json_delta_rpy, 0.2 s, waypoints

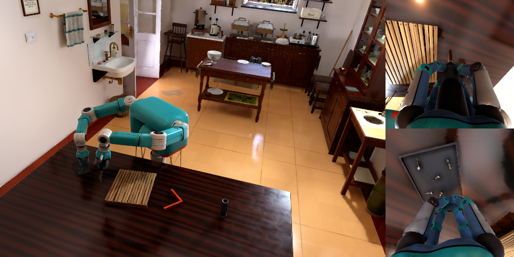R 515 -183 797, -2 5 -100, -34 94 6, 0, tips 0 -6 124, 6 0 124, 0 5 124, -5 0 124. L 560 135 993, 7 -15 -99, 100 1 7, 23, tips 0 19 122, 18 0 123, 0 -17 122, -18 0 122. Base. Camera 1261 1415 2069, -66 -57 -49, -69 72 8

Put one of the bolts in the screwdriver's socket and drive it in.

{"right": {"position": {"x": 5.3, "y": -8.9, "z": 6.5}, "rotation": {"roll": 6.2, "pitch": 1.4, "yaw": 12.1}, "thumb": {"thumb_x": 0.0, "thumb_y": 14.4, "thumb_z": -8.6}, "index": {"index_x": -19.3, "index_y": 0.0, "index_z": -12.4}, "middle": {"middle_x": 0.0, "middle_y": -18.1, "middle_z": -12.0}, "ring": {"ring_x": 18.7, "ring_y": 0.0, "ring_z": -12.2}}, "left": {"position": {"x": -15.4, "y": -34.8, "z": -3.4}, "rotation": {"roll": -1.3, "pitch": -6.8, "yaw": -19.9}, "grip": 0.06, "thumb": {"thumb_x": -2.0, "thumb_y": -23.0, "thumb_z": -14.0}, "index": {"index_x": -23.1, "index_y": 8.0, "index_z": -14.0}, "middle": {"middle_x": -10.0, "middle_y": 21.0, "middle_z": -12.0}, "ring": {"ring_x": 33.0, "ring_y": 7.0, "ring_z": -25.0}}, "base": {"forward": -0.1, "left": 0.0, "turn_left": 0.0}}
